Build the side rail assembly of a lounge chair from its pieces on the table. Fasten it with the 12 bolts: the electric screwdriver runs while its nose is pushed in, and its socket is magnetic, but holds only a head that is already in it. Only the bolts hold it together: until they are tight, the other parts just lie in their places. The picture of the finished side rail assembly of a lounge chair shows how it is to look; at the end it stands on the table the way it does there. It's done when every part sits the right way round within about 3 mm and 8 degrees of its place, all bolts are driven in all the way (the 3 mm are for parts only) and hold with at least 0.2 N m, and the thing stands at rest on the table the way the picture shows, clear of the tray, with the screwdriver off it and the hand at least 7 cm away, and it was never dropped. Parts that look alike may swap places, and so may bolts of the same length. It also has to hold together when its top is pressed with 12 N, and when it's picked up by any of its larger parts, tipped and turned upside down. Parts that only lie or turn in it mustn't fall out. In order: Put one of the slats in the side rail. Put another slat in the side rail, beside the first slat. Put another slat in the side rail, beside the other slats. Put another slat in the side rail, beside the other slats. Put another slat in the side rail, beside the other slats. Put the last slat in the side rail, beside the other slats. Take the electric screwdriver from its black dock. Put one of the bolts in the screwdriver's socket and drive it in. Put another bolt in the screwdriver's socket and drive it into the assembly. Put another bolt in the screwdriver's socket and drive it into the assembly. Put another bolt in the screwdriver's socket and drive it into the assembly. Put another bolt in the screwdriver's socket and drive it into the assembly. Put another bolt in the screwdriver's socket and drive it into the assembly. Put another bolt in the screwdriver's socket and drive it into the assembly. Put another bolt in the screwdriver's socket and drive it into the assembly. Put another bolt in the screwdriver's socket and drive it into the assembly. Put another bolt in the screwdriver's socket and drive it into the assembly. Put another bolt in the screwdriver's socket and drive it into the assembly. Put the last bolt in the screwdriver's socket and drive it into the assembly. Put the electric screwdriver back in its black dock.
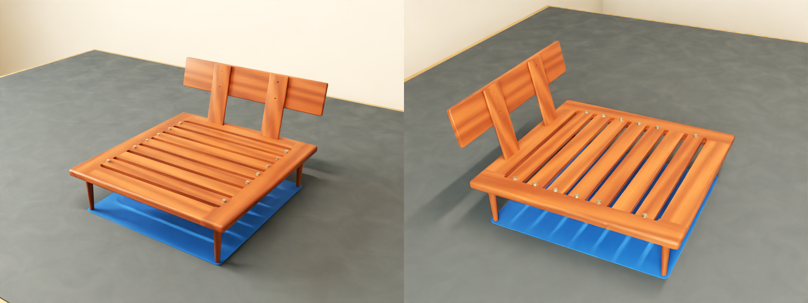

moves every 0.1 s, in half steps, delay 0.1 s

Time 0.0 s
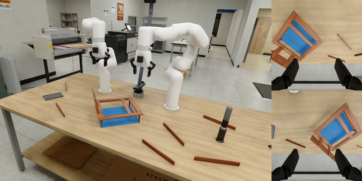C523 R436580539500600501591500458089e410530641 L511584503500600500591500458089e603528556

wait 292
R500500500500500500460
R496502499500502500460
R490506497500508500460
R479516497500516500500
R473522496500522500460
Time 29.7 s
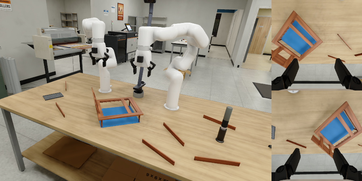C523 R435581538500600501589500454078e410530641 L511584503500600500591500458089e603528556

R461530497500528500460
R451538494500536500466
R439548494500544500500
R432554493500548500500
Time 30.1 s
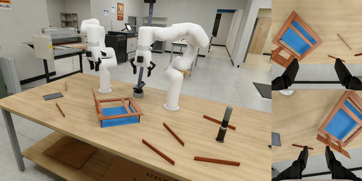C523 R425588537500600501575500434041e411530642 L511584503500600500591500458089e603528556

R428556493498550500500
R429556495498550500500
R427556494500552500500
R426558492500552500500
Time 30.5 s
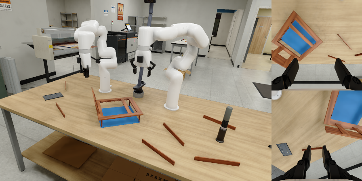C523 R410601535501600501545500411030e414529642 L511584503500600500591500458089e603528556

R428558493498550500500
R427554498498550502500
R425556498500550502500
R427556494498550500500
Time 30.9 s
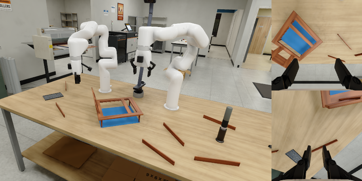C523 R394613534501600501508501400030e418527636 L511584503500600500591500458089e603528556

R430556493498552500500
R431556495498552502500
R430556493498550502500
R426556490498552500500
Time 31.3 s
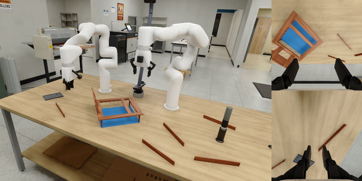C523 R378625533501600501469501405030e421525624 L511584503500600500591500458089e603528556

R428556489498550500500
R427554494498548502500
R435552495500544502500
R449550493498538500500
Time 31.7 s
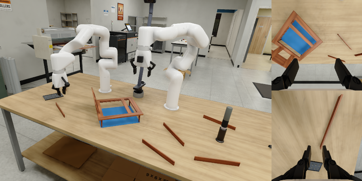C523 R363638532501600501437501423030e423527605 L511584503500600500591500458089e603528556

R461550493498530500500
R471546496498522502500
R483536494498514502500e503518459
R492532501500508500500
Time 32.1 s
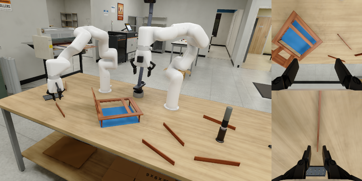C523 R355648530501600500422501438030e423532591 L511584503500600500591500458089e603528556

R498520498
R502512498
R502506498
hold
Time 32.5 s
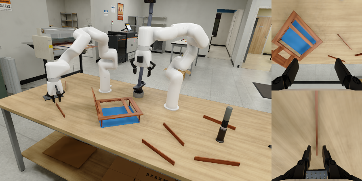C523 R354652530501600500420501440030e423534586 L511584503500600500591500458089e603528556

hold
hold
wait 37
R500504502
R500510502
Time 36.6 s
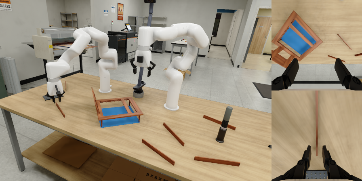C523 R354652530501600500420500439030e423534586 L511584503500600500591500458089e603528556

R498518502
R496526503
R496530503
R498530502500498500500
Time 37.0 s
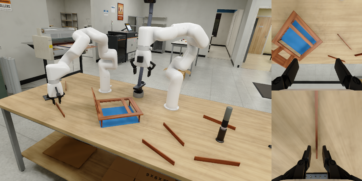C523 R353656531501600500420501440030e422535584 L511584503500600500591500458089e603528556

R496522503
R498516502
R500510498
R500508498
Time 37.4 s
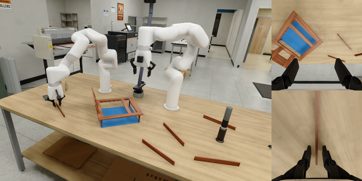C523 R353661531501600500421501439030e421538581 L511584503500600500591500458089e603528556

hold
R500502500
hold
hold
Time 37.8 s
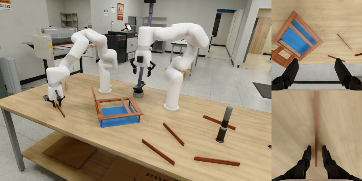C523 R353662531501600500421500439030e421538580 L511584503500600500591500458089e603528556

hold
R500500500500500500470
hold
hold
hold
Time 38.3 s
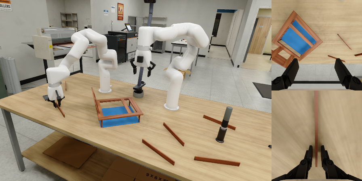C523 R353662531501600500421501439017e421538580 L511584503500600500591500458089e603528556

hold
hold
hold
hold
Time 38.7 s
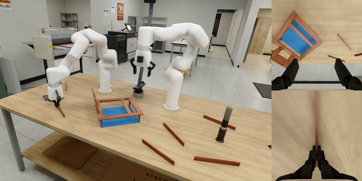C523 R353662531501600500421501439005e421538580 L511584503500600500591500458089e603528556

hold
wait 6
L500500500500500500460
R500494500 L498500498500494498460
R500490500 L496500497499486496460
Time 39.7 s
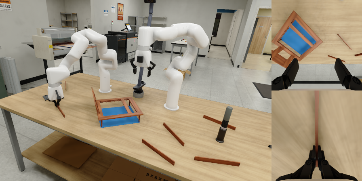C523 R353662531501600500421501439005e421538580 L511584503500600500591500458089e603528556

R500482498 L491500495497476494500
R502476500 L489500493497466492460
R506464499500502500500 L485502492498454488465
R512456500502504498500 L483504490498444486500
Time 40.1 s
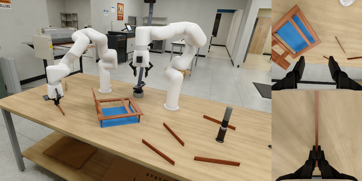C523 R353657531500600500421500439004e421536582 L509584502505600499598495479058e599527556

R526450497503506496500 L479504491500436484500
R538444497505510493500 L478504489502428482500
R554444495509514489500 L476504489504426481500
R566442493508520487500 L474504489508426483500
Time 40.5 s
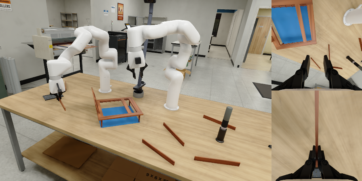C523 R360646530504600502417504444004e424532591 L504585500517598506594482529037e586525553

R577442490510522485500 L474504489510426485500
R583444489510524483500 L477506491512426484500
R591444488510526483500 L476506487514426486500
R590448492510526481500 L476504487517428490500
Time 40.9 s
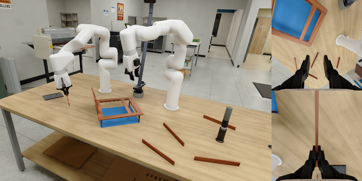C523 R377634528516599506410517460005e425528601 L499586498521595524562468572037e571525546

R596448493507526479500 L474504487517424492500
R592450496506526481500 L472502490518426496500
R592450494506526481500 L470502490520426497500
R592450494505526479500 L470500486520426501500
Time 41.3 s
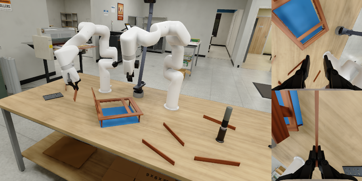C523 R397623527530595506407531479004e424526611 L493586495507590544513455589037e564527541

R592448494503526477500e484498549 L468502486519424504500
R590446492501526480500 L470500486519424506500
R591446490501528480500 L468502486517424510500
R599446487499526480500 L470504484516424512500
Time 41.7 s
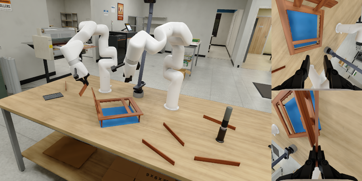C523 R416611526544590501410544499004e421525621 L486587492477582552466443575037e567527540

R593448486497526480500 L470506488514430512500
R595450483497526478500 L472510490512434513500
R591458484495528480500 L471512496506446511500
R593466488495526480500 L472518500503458510500
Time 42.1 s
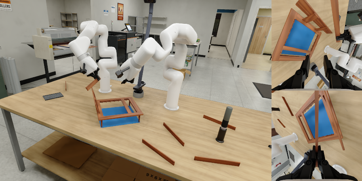C523 R437600523556582491419557515004e418526631 L479588489447574541440433544037e576525546

R591474488494526483500 L470520504501470510500
R585486487494522485500 L474524505501478506500
R577500486494518487500e489504511 L475522509
R570514483494516489500 L481522509498496502500
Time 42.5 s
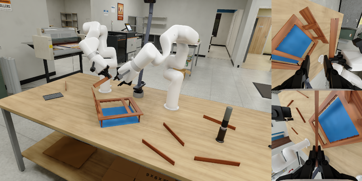C523 R456596520563574478431567527004e417527637 L473593490436571531436429529037e580525549

R558526484495512493500 L489516506
R546530484496508497500 L493512507
R530528486
R521524489 L498500502
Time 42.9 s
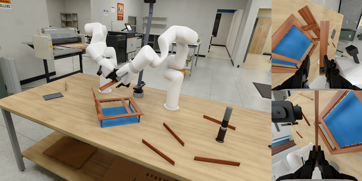C523 R468601516564571471436571530004e417527635 L471596491435570529436429529037e579525549

R515518492
R511512494
hold
hold
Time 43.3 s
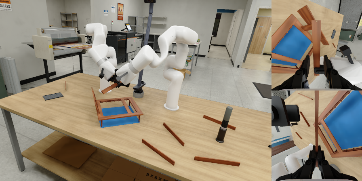C523 R471604515564571471436571530004e418526631 L470596491435570529436429530037e579525549

hold
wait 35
L500502500
L494506503
L489512506
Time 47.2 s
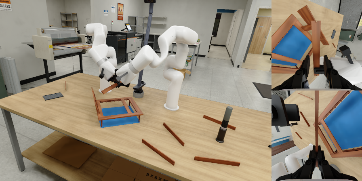C523 R471604515564571471436571530004e418526631 L470596491435570529436429529037e579525549

L483520510
L481524509
L483522508
L486516504500498500500
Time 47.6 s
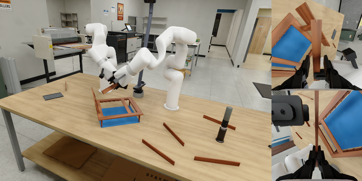C523 R471604515564571471436571530004e418526631 L467600493436571529436429530037e576525548

L490510501
L493508505
L496504503
L498504500
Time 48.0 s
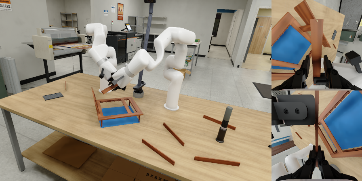C523 R471604515564571471436571530004e418526631 L465602494435570529436429529037e575525547

L498504500
hold
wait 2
L500498500500500500483
hold
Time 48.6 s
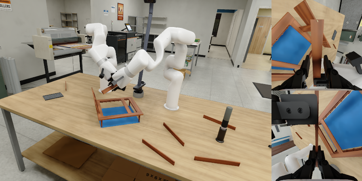C523 R471604515564571471436571530004e418526631 L464603494435571529436429529037e574525547

hold
hold
hold
hold
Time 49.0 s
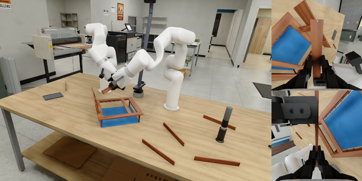C523 R471604515564571471436571530005e418526631 L464603494435571529436429529024e574525547

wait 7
R500500500500500500516
hold
hold
hold
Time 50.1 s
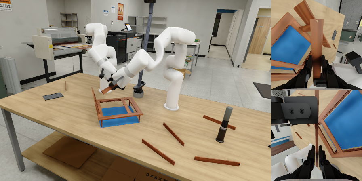C523 R471604515564571471436571530014e418526631 L464603494435571529436429529024e574525547

hold
hold
R498498500
R494494503
R489488506500500500508
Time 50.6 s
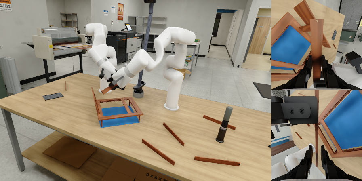C523 R471604515564571471436571530022e418526631 L464603494435571529436429529024e574525547

R481484511 L500502500
R472480516 L498504500498496498500
R459480524500498502500 L494510501497490494500
R448484537503494504500 L491516505495484491500
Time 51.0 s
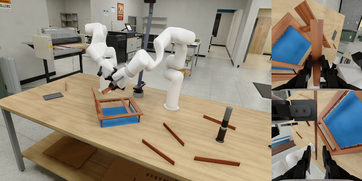C523 R467601517564571471436571530030e416527635 L464603494435571528435430528024e574525547

R438490547505492505500 L489526508494476487500
R432500553505490507500 L487532510494470485500
R427510560503490510500e490520550 L487540510493462479500
R430520564506488511500 L485546510493458475500
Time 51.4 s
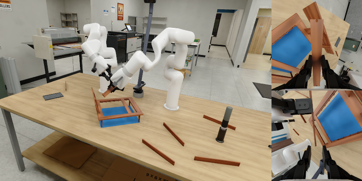C523 R454598527563574475432568528030e414530646 L462608495439578515425437519024e574525548

R426528568506488511500 L480550513492456473500
R427532572506486511500 L479552511494454473500
R427530572506486511500 L481548513497460476500
R425528575506486513500 L483550510501464480500
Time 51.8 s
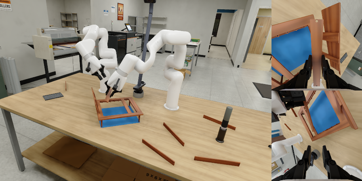C523 R438604541559579482425561523030e414535657 L458619497454589494411454494024e569526548

R427524570504486514500e513520535 L485548508502470484500
R423526571504486512500 L486544504502478488500
R421528573504488514500 L486540502501486492500
R427530572506488513500 L488534500501492496500
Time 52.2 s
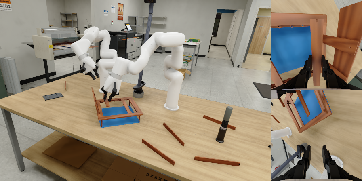C523 R422609557553584489418554516030e418540666 L455629499469594486410466474024e560528544

R425528573506486513500 L490528499
R423526573504486514500e519514518 L494522497500498500500
R425526573502486514500 L496514497
R427528574502486514500 L496508501
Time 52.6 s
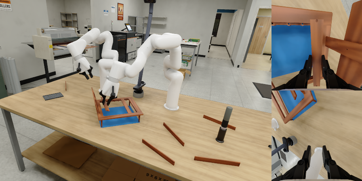C523 R405615572546589495412546509030e423544671 L453636499471595485410468470024e554530542

R425528573504486514500
R426526568504486512500 L500500500
R427526570502488512500e515508510
R429524572500488514500
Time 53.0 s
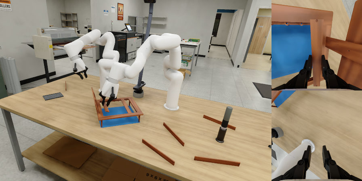C523 R390621588538592499408538501030e428545673 L452637499471595485410468470024e553530542

R429526572500486514500 L500500500
R429526572502486514500
R427528570502488514500e507506505
R424528569500488514500
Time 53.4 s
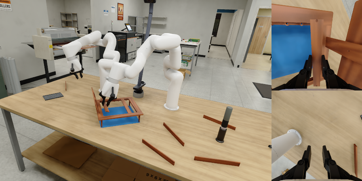C523 R374627603530595502405530491030e431547675 L452637499471595485410468470024e553530542

R424528569500486514500
R423526571498486514500
R427526570498488514500e495508509
R423526573498488514500
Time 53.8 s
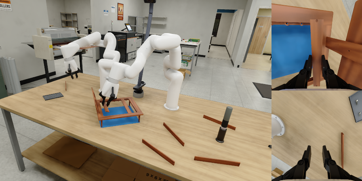C523 R358633618520598503404521482030e431548676 L452637499471595485410468470024e553530542

R423526571498486514500
R421528573498488514500e481514511
R423528571498488512500
R428528566498488512500
